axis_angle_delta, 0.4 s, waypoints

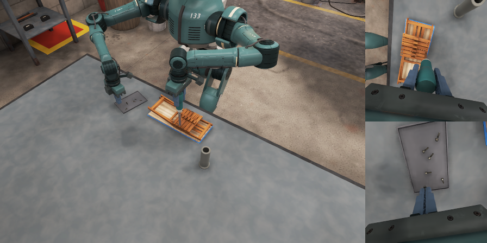R 473 -160 799, 0 0 -100, 21 98 0, 2. L 432 191 964, -1 0 -100, 100 1 -1, 34. Base. Camera 1038 621 1704, -53 -37 -76, -57 82 0

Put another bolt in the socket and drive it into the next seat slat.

right position: -1.2 3.1 3.1; rotation: 0.56 0.14 -0.82 9.6; gripper: 0.0
left position: 0.0 0.0 -0.7; rotation: -0.76 -0.55 -0.35 0.3; gripper: 0.0
base: 0.0 0.0 0.0
